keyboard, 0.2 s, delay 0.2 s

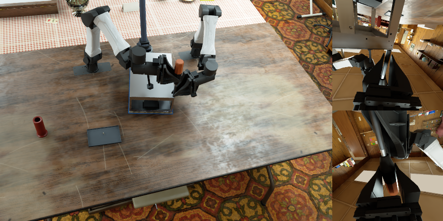R 144 1064 1045, 100 0 -1, 1 2 100, 36. L 147 1167 1043, -90 11 -42, 42 -1 -91, 17. Camera 2071, 7 78 63, 100 -9 0

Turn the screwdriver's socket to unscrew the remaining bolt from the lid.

R> x10 L> x17
